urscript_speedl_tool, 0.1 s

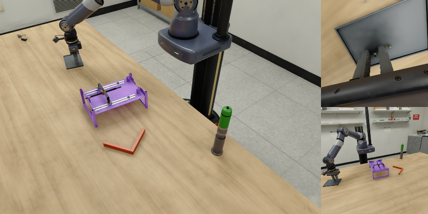R -482 826 1306, 0 100 0, -34 0 94, 19. Base. Camera 842, 1 67 74, 100 -1 0

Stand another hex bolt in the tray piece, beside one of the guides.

speedl(in_tool([-0.003, -0.001, -0.018, 0.00, 0.00, 0.00]), a=5)
rq_move(211)
set_base([0.000, 0.000, 0.00])
